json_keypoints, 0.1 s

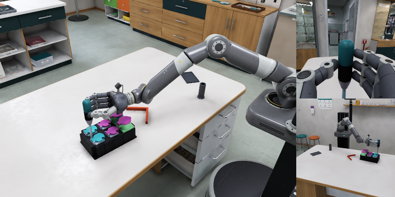R 639 718 242, 31 95 1, 95 -31 0, 29, tips 0 -27 175, 30 25 178, 0 25 178, -30 26 178. Base. Camera -129 1197 915, 55 -61 -57, -74 -67 1
{"arm": {"points": [601.9, 603.6, 241.0, 615.2, 725.4, 241.8, 662.2, 710.2, 241.6], "thumb": [0.0, -27.4, 175.3], "index": [30.3, 25.0, 177.7], "middle": [0.0, 25.3, 178.0], "ring": [-30.3, 25.6, 177.7]}, "base": [0.0, 0.0, 0.000]}

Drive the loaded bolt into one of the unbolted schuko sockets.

{"arm": {"points": [602.9, 605.3, 239.9, 623.1, 724.8, 240.5, 656.1, 714.2, 240.3], "thumb": [0.0, -3.8, 165.5], "index": [30.3, 10.9, 172.8], "middle": [0.0, 10.9, 172.9], "ring": [-30.3, 13.3, 174.2]}}
